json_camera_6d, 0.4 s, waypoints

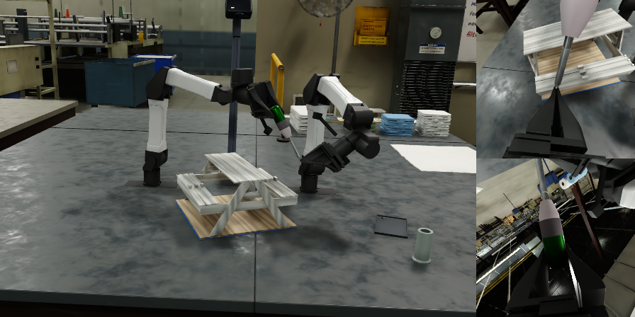R 123 -140 1476, 50 20 -84, 82 -42 39, 35. L 207 3 1476, -80 60 -5, -3 3 100, 2. Camera 589, 3 -96 -27
{"right": {"position": [0.123, -0.140, 1.476], "rotation": [0.269, 0.887, 0.376, 0.822, -0.415, 0.391], "gripper": 0.035}, "left": {"position": [0.207, 0.003, 1.476], "rotation": [-0.597, -0.802, 0.005, -0.035, 0.032, 0.999], "gripper": 0.002}}

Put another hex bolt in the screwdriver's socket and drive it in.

{"right": {"position": [0.123, -0.141, 1.476], "rotation": [0.271, 0.886, 0.375, 0.821, -0.416, 0.390], "gripper": 0.025}, "left": {"position": [0.206, 0.001, 1.475], "rotation": [-0.586, -0.810, 0.001, -0.040, 0.030, 0.999], "gripper": 0.000}}
